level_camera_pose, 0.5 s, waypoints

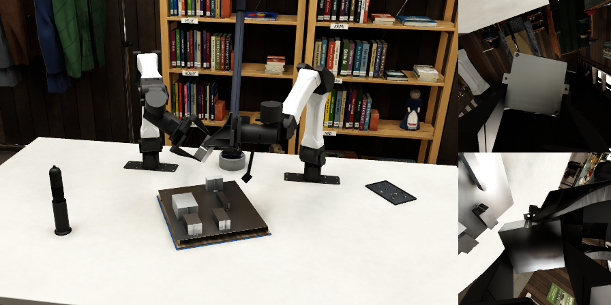R -60 563 1326, 83 46 -32, 56 -75 35, 74. L -48 555 1328, -100 -1 10, -8 -48 -87, 75. Camera 791, 1 40 92, 100 -2 0
R485641581583546468556425535074 L488639582400499510492452413075

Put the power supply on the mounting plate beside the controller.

R485641582583547469556425535068 L489639582400499510492452412075
